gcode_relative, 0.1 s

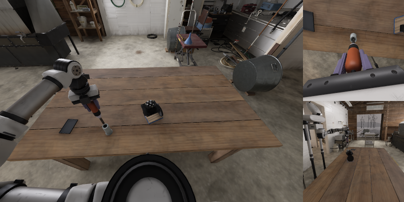R 608 276 1034, 0 0 -100, 34 -94 0, 34. Base. Camera 249 -4 1472, 67 -3 -75, -5 -100 0

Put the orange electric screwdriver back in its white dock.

G91 G1 X0.1 Y0.1 Z-11.9 A0.0 B0.0 C0.0 S0.2
